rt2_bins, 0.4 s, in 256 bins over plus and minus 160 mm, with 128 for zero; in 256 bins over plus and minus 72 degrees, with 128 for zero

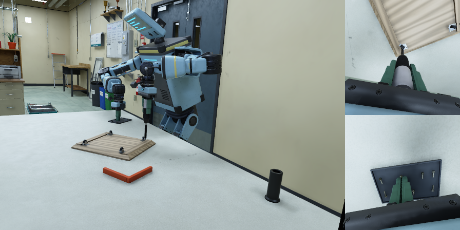R 327 -106 15, 0 0 -100, -82 -57 0, 2. L 383 410 177, -1 0 -100, 0 -100 0, 31. Base. Camera 966 1506 419, -55 -81 -20, -83 55 6

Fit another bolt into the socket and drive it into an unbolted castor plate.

0 128 128 128 128 128 128 255 127 126 130 128 128 128 254 128 128 128
